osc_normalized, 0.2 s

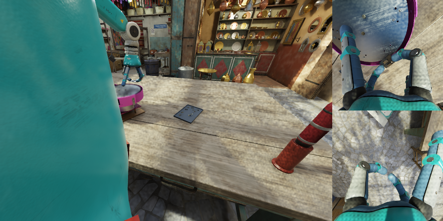R 375 -272 279, 0 0 -100, 100 -9 0, 8, tips 0 -11 111, 96 0 109, 0 11 111, -96 0 108. L 260 659 141, -9 -3 -100, -69 73 4, 26, tips 0 20 111, 87 0 116, 0 -19 111, -81 0 119. Base. Head 60 32. Camera 121 78 315, 42 74 -52, 87 -50 0

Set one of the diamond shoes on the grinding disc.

[0.000, 0.000, 0.000, 0.000, 0.000, 0.000, 0.88, 0.000, 0.000, 0.000, 0.000, 0.000, 0.000, 0.000, 0.000, 0.000, 0.000, 0.000, 0.000, -0.096, 0.000, -0.049, -0.036, -0.013, -0.001, 0.83, 0.000, 0.000, 0.000, 0.000, 0.000, 0.000, 0.000, 0.000, 0.000, 0.000, 0.000, 0.000, 0.000, 0.000, 0.000, 0.000, 0.000]
